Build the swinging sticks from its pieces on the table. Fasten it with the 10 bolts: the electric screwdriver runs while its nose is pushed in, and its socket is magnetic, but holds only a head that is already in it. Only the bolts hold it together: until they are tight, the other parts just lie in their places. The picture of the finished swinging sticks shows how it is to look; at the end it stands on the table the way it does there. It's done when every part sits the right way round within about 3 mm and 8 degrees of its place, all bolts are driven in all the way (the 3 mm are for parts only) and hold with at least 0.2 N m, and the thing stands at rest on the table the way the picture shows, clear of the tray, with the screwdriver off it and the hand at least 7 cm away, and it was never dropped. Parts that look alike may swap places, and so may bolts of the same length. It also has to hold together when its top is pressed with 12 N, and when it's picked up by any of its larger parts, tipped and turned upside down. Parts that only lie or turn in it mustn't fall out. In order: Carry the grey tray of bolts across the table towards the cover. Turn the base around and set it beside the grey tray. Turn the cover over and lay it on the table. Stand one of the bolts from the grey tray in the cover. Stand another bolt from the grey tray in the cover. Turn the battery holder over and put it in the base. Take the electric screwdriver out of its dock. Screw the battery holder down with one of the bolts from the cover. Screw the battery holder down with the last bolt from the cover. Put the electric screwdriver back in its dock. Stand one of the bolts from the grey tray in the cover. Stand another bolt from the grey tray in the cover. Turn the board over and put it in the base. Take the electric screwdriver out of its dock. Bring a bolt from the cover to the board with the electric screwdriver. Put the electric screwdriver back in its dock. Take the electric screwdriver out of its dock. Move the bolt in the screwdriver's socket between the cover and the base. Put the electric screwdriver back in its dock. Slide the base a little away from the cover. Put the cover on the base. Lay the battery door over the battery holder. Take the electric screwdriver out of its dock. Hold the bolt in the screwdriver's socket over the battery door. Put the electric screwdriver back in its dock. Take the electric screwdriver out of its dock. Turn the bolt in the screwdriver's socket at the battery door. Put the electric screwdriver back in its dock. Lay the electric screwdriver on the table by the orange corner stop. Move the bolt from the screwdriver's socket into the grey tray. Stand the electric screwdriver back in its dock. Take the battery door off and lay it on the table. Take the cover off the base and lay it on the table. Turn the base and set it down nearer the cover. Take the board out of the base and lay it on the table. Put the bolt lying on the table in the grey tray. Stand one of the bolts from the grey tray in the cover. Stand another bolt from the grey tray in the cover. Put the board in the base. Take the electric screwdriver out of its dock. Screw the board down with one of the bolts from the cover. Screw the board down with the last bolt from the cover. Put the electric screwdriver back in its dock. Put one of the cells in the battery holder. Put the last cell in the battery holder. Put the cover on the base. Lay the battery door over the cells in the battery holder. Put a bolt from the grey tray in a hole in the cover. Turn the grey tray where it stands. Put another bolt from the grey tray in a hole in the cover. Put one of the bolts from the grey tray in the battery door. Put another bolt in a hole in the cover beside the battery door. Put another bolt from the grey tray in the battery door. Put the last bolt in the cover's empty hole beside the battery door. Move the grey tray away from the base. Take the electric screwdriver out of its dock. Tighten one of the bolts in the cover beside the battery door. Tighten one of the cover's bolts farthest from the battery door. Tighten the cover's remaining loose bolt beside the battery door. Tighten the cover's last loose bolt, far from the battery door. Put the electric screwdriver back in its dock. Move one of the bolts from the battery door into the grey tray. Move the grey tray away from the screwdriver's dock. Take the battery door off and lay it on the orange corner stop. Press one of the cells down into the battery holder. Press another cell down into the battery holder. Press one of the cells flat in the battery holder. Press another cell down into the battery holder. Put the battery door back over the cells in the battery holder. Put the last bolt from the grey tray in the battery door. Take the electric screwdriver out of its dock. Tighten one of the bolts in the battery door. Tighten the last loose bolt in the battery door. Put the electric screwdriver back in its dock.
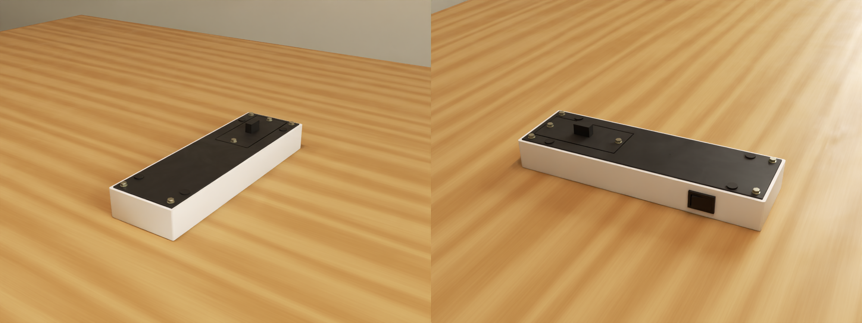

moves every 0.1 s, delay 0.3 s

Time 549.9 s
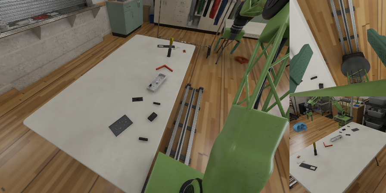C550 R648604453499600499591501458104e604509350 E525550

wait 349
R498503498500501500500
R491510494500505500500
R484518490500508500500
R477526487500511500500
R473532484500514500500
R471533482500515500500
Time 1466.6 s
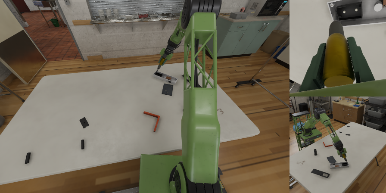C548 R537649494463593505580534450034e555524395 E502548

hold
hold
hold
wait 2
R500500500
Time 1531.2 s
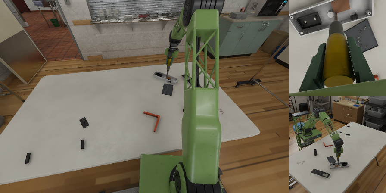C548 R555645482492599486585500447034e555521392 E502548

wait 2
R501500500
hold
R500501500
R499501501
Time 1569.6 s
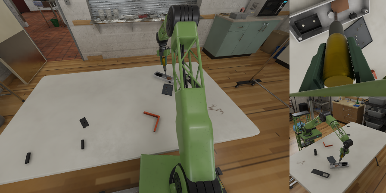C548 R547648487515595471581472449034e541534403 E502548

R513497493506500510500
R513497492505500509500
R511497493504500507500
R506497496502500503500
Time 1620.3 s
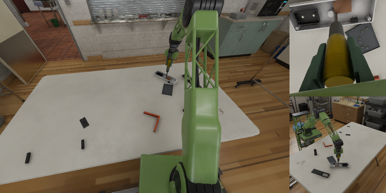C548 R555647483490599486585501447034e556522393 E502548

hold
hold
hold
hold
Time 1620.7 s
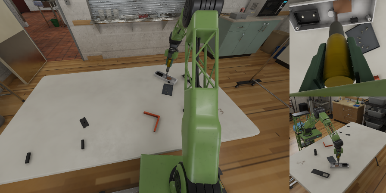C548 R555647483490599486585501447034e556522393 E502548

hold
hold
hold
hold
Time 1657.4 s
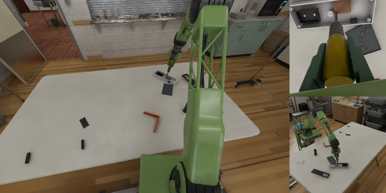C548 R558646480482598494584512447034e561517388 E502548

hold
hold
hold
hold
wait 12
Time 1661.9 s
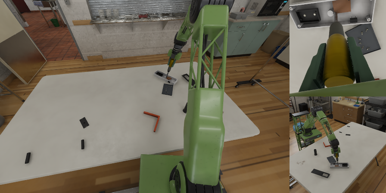C548 R559646480482598494584512447034e561517388 E502548

hold
hold
hold
hold
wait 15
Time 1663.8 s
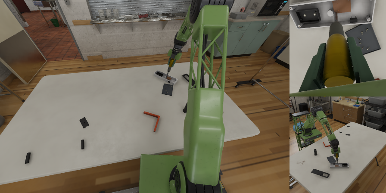C548 R559646480482598494584512447034e561517388 E502548

hold
hold
hold
hold
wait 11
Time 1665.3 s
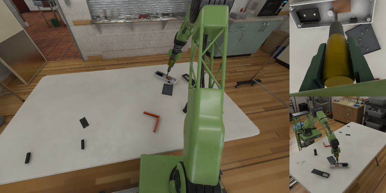C548 R559646480482598494584512447034e561517388 E502548

R500499500500501500500
hold
R500500500500501500500
hold
R500499500500501500500
hold
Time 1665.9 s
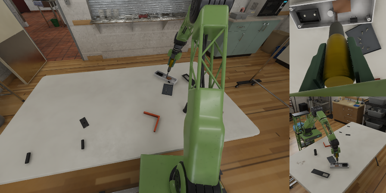C548 R559646480482598494583512446034e561517388 E502548

R499498500500501500500
R499498500
R500498500500501499500
R500498500
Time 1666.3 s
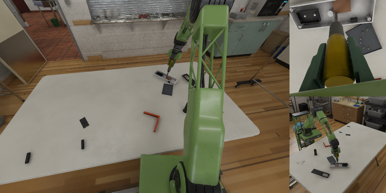C548 R558646480482598494583512445034e561517388 E502548

R500498500499501500500
hold
R500498500500502500500
hold
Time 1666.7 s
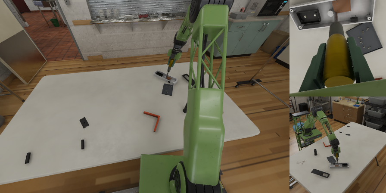C548 R558645480482598494582511444034e560517388 E502548

hold
R500499501500501500500
hold
R500499500500501500500
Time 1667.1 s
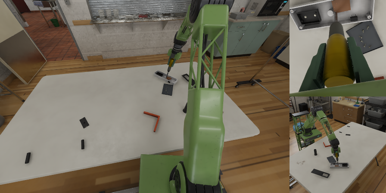C548 R558645480482598494581511442034e561517388 E502548

R499499500
R499498500499501499500
hold
R500499500500501500500
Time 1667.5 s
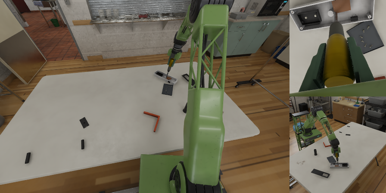C548 R558645480482598494580511441034e560517388 E502548

hold
R500498500500502500500
hold
R500498500500501500500
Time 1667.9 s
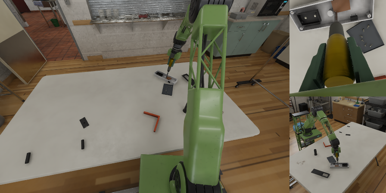C548 R558645480483598493579510440034e560517388 E502548

R500499500500501500500
R500498500500501500500
hold
R499498500499501499500
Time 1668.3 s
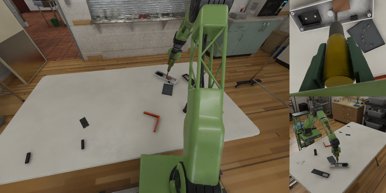C548 R558645480483598494578510438034e560517388 E502548

R498497501
R497496502499500498500
R498495502498500497500
R497496503498500498500
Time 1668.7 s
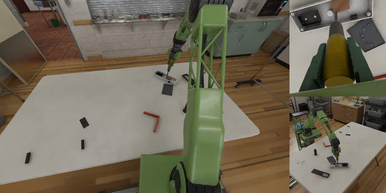C548 R557644480483598493577509437034e560517388 E502548

R497496503498500498500
R497495502
R497495502499500498500
R498496501499500498500
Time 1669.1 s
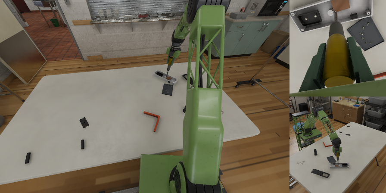C548 R556643481486599490577504437034e558517389 E502548

hold
hold
R500499500
hold
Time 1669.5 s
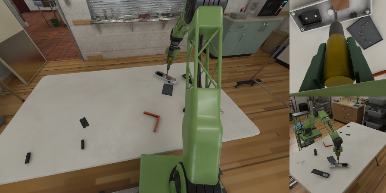C548 R555641482489599489577501437034e556518389 E502548

hold
hold
hold
hold
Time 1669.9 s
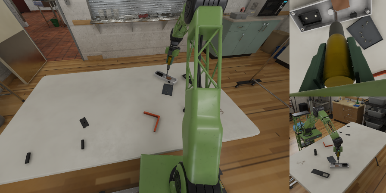C548 R555641482489599489577501437034e556518389 E502548

hold
hold
hold
hold
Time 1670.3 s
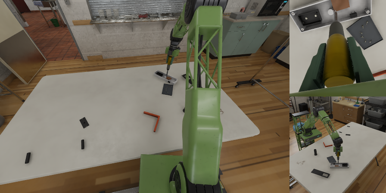C548 R555641482489599489577501437034e556518389 E502548

hold
hold
hold
hold
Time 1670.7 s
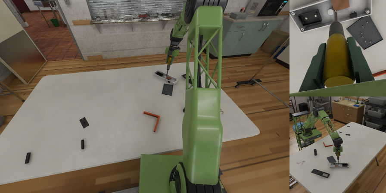C548 R555641482489599489577501437034e556518389 E502548

hold
hold
hold
hold
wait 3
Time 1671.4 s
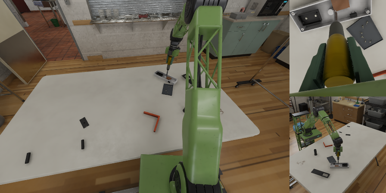C548 R555641482489599489577501437034e556518389 E502548

hold
hold
hold
hold
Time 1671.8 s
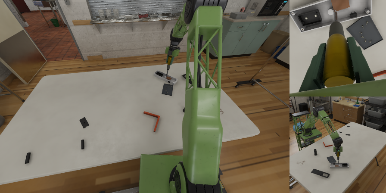C548 R555641482489599489577501437034e556518389 E502548

hold
hold
hold
hold
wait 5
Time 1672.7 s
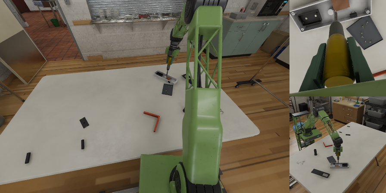C548 R555641482489599489577501437034e556518389 E502548

hold
hold
hold
hold
